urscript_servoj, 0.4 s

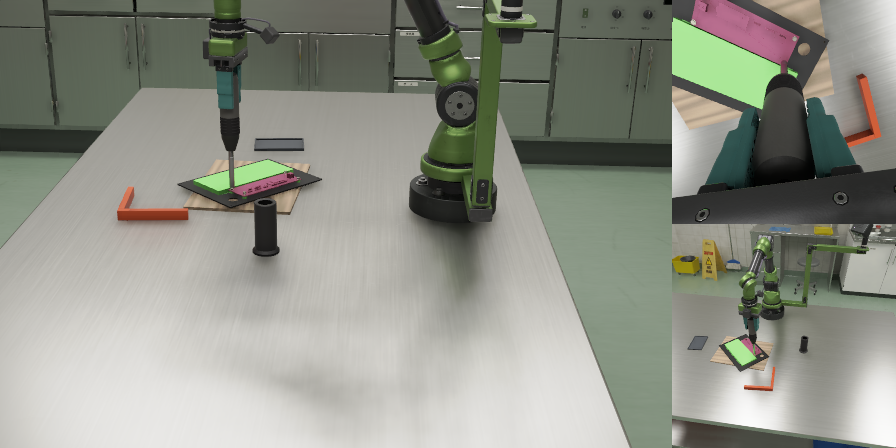R joints 1 20 -2 89 -23 83 -18, 435 -17 203, 1 1 -100, 15 99 1, 37. Camera 156 1829 712, 4 -92 -38, -100 -4 1
servoj([0.0175, 0.3495, -0.0301, 1.5589, -0.4046, 1.4549, -0.3210])
rq_move(154)

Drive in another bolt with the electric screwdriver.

servoj([0.0181, 0.3502, -0.0300, 1.5613, -0.4028, 1.4509, -0.3202])
rq_move(178)
